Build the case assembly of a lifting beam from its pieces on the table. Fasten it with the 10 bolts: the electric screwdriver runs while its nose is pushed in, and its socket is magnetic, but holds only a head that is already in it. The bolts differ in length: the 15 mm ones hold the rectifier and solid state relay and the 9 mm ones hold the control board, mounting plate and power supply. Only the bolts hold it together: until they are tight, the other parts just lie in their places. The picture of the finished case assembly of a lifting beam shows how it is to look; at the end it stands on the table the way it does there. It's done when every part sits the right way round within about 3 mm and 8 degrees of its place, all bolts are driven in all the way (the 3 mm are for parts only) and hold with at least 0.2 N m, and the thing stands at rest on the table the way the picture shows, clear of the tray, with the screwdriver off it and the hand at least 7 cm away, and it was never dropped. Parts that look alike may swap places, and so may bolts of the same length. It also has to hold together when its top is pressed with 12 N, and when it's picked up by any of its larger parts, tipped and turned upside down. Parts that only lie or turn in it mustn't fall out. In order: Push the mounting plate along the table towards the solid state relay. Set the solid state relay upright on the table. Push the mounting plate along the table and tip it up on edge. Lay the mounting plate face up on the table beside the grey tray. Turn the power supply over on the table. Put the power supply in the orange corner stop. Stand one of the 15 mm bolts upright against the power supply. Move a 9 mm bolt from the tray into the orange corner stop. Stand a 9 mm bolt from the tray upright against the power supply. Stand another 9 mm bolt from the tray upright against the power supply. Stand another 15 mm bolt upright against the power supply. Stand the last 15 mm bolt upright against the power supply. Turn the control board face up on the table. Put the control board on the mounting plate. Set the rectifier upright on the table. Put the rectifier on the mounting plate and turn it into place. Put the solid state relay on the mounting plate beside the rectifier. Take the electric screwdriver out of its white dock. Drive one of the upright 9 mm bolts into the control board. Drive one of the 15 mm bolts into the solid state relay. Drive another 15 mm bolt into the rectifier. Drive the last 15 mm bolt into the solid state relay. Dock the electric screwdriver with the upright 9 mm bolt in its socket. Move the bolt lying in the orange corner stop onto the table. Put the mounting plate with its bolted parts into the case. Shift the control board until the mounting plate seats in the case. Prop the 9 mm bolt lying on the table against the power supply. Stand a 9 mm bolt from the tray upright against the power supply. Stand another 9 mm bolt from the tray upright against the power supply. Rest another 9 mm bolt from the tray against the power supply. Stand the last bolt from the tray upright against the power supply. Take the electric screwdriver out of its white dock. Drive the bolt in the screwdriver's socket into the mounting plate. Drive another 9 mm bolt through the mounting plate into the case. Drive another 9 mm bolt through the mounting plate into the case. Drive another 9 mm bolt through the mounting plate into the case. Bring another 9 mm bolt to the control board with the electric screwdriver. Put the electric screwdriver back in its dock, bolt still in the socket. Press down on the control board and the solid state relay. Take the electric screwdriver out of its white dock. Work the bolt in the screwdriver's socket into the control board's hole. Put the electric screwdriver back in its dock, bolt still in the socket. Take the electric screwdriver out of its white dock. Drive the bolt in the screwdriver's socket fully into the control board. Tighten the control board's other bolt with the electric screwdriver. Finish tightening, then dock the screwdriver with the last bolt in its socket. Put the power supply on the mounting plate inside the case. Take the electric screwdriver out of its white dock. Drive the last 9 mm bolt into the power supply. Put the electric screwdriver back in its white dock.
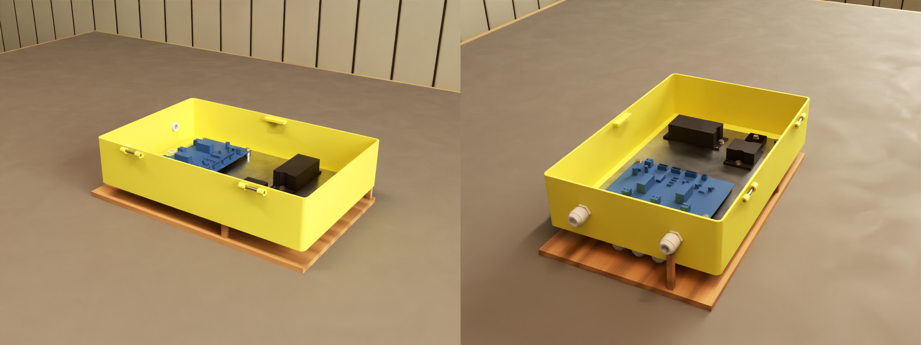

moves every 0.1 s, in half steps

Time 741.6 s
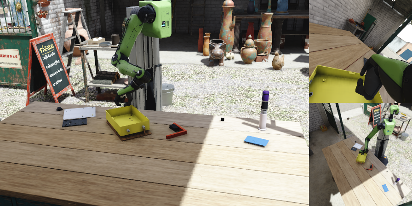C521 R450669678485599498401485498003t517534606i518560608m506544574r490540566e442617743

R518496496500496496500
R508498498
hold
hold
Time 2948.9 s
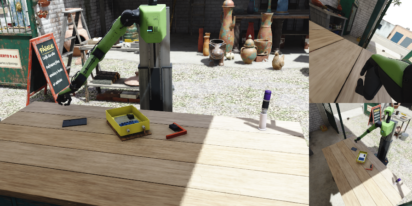C521 R343692744486598487404490525003t518534606i518560608m507543574r490540566e395621811

R522492454500490496500
R513496476498494496500
hold
hold
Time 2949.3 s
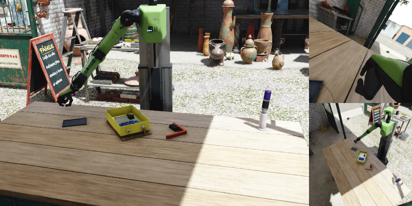C521 R346691737490598486402493520003t518534606i518560608m507543574r490540566e397622808

hold
hold
hold
hold
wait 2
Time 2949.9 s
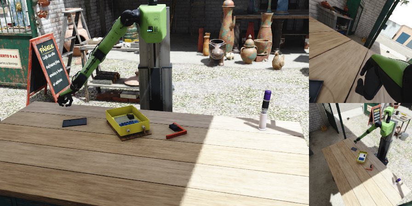C521 R346691737490598485402493520003t518534606i518560608m507543574r490540566e397622808

R504498494500496500500
R509498482502490499500
R516496468501482497500
R522498457501476497500
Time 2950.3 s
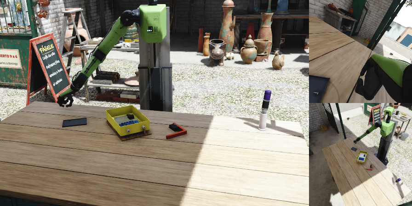C521 R349690733492599485401493511003t518534606i518560608m507543574r490540566e397623807

R528502447501470497500
R533508443503466496500
R532512441501466497500
R532518445498468496500
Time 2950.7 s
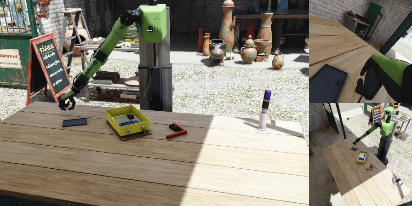C521 R355692721498599485401496487003t518534606i518560608m507543574r490540566e401625802

R527524454498474496500
R523530465498478496500
R517534474498484496500
R511532486498490496500
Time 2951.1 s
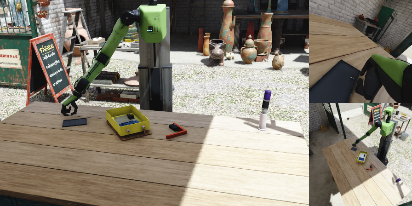C521 R360699714502599484404498473003t518534606i518560608m507543574r490540566e405627796

R506524493
R502520499501498497500
R500514500
R500506500
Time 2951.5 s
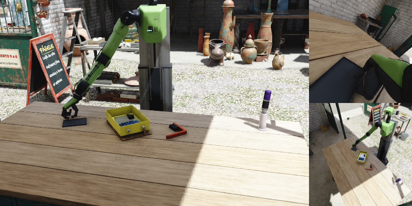C521 R360702714504599485404500472003t518534606i518560608m507543574r490540566e407628794

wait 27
R500500500
hold
hold
hold
hold
hold
hold
R501500497
R499500494499502498500
R500500491
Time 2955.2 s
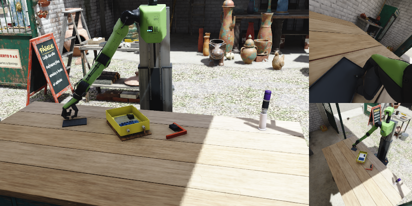C521 R360702713504599484404500473003t518534606i518560608m507543574r490540566e407628793

R500502491499502498500
R499504489499502498500
R499506489501504497500
R499508489501504497500
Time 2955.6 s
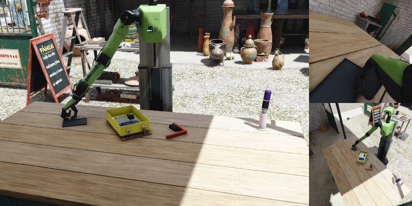C521 R360703711505599484403501474003t518534606i518560608m507543574r490540566e408627789

R499508489
R500506491499502498500
R500506496
R500508500
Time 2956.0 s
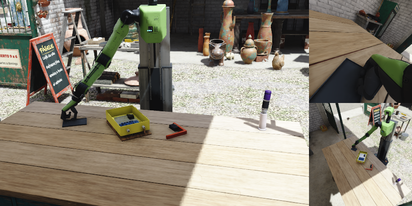C521 R360705709507598484403503476003t518534606i518560608m507543574r490540566e409627786

R500508500500498500500
R501508502
hold
hold
hold
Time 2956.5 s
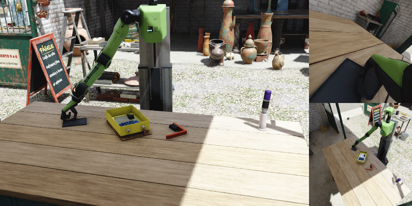C521 R360705709507598484403503475003t518534606i518560607m507543574r490540566e409627786

Rt500500501
Ri500501502
Rt500501500i500500501
Rt500503499i500498500m500500499r500500499
Rt500506497i500495498m500500497r500500497
Ri501495498
Rm500500497r500500497
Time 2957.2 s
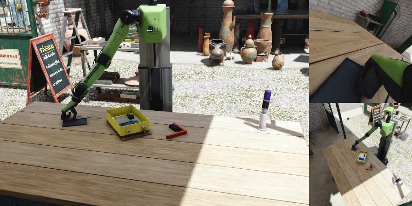C521 R360706709507598484403503475000t518539604i519555605m507543571r490540563e409627785

Rt500502500i500498500m500500497r500500497
Rm500500497r500500497
Rt500502500i500498500m500500497r500500497
Rt500503500i500497500m500500497r500501497
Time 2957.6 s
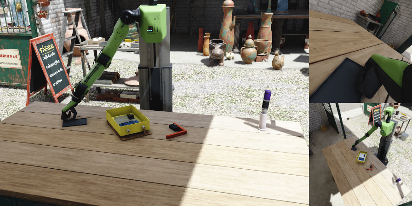C521 R360706709507598484403503475000t518541604i519555605m507543567r490540560e409627785

Rm500500497
Rt500502500i500498500m500500497r500501498
Rt500503499i500497499m500501498r500501498
Ri501496499
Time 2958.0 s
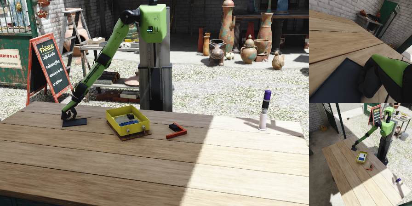C521 R360705709507598484403503475000t518541605i519554606m507544564r490542557e409627785

Rm500501499r500501499
R502504499
Rt501504498m500501499
R502502499
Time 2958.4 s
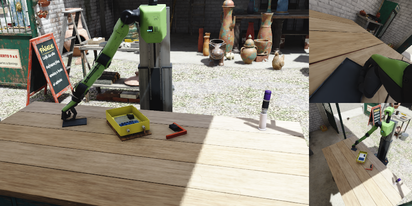C521 R360705709507598484403503475000t518541605i520554606m507545563r490543556e409627785

hold
hold
hold
hold
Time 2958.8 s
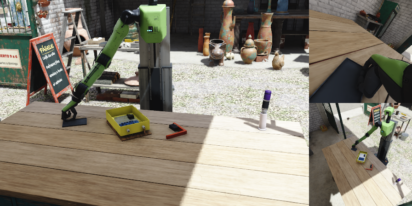C521 R360705709507598484403503475000t518541605i520554606m507545563r490543556e409627786

R501500502
hold
R500500500
hold
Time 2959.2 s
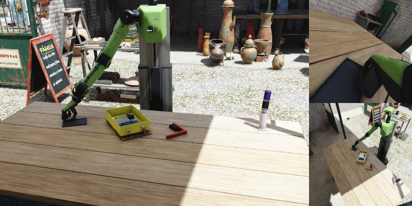C521 R360705709507598484403503475000t518541605i520554607m507545563r490543556e409627786

R500498500
R500498500500502500500
hold
R500496500
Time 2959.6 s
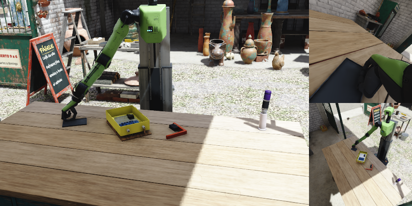C521 R360705709507598484403503476000t518541605i520554607m507545563r490543556e409627786

R500492500
hold
R500496500
hold
hold
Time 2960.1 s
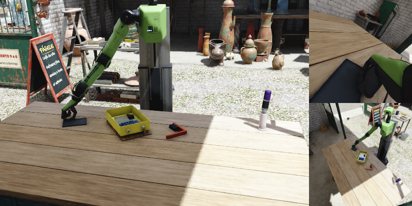C521 R360704709507598484403503476000t518541605i520554607m507545563r490543556e409627786

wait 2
R500498500500500500500t501503498
R500494500i500498499
R500492500t501502499
R500492500500502500500t500502499i500499499
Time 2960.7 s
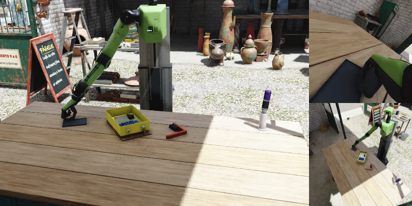C521 R360703709506599484403502476000t518541605i519554607m507545563r490543556e408627787

R500492500m500499501
Rr500500501
Rm500499502
hold
Rr500500501
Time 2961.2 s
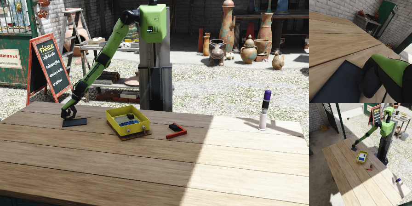C521 R360702709506599484403502477000t518541605i519554607m507544565r490543557e408627787

hold
Rm500500501
Rr500499501
hold
Ri500498500
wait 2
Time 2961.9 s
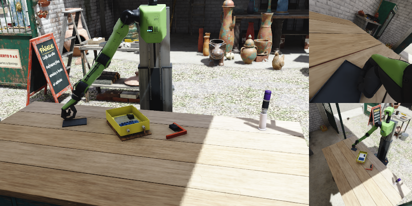C521 R360702709506599484403502477000t518541605i519554607m507544566r490542558e408627787

Ri500498499
hold
hold
hold
R500498500
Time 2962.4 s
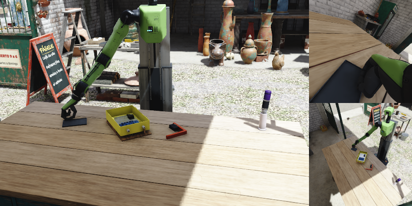C521 R360702709506599484403502477000t518541605i519554607m507544566r490542558e408627787

R500492500501500502500
R500482500
R500468500500500504500
R503456501500502504500
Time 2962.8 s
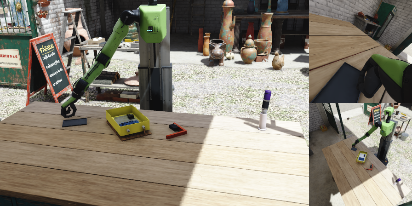C521 R360697709504599484403500477000t518541605i519554607m507544566r490542558e407627789

R503436501501502506500t500502499
R503420501502504508500
R503416501500504509500
R502422499502504508500
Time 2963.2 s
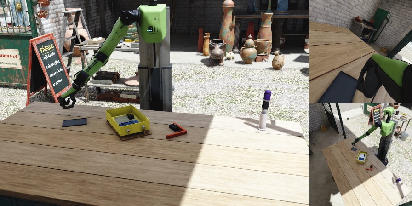C521 R360681710498599484402495480000t518541605i519554607m507544566r490542558e403625795

R501434497502502508500
R501446497501502506500
R502468499
R500486500
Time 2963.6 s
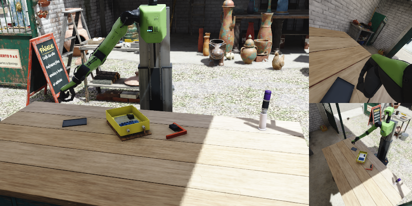C521 R360672710494599485402491481000t518541605i519554607m507544566r490542558e399623796

hold
hold
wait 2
R504500498 B500500503
R507500492502498499500 B500500510
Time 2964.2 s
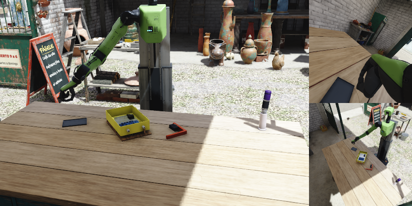C521 R360672709494599485402491481000t518541605i519554607m507544566r490542558e400623796

R516498482501494497500 B500500519
R525496473501492497500 B500500528
R529496468498490496500 B500500536
R532496469498490496500 B500500544
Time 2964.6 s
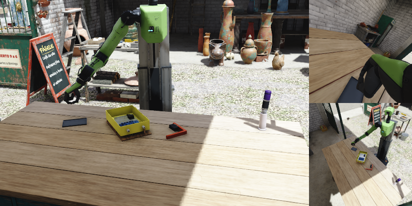C521 R374671695498599485405493469000t518541605i519554607m507544566r490542558e405624786

R532496469500490496500 B500500552
R533496471500492496500 B500500559
R533498476500492496500 B500500565
R530498479499492498500 B500500570
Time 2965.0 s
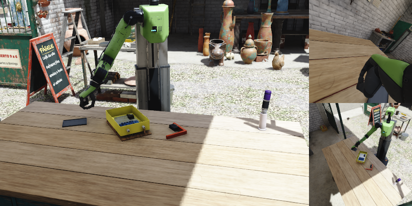C521 R404671672505599485415496448000t518541605i519554607m507544566r490542558e417625768

R528498485499492498500 B500500575
R525498488499494498500 B500500579
R524498491501494497500 B500500583
R521498492 B500500585
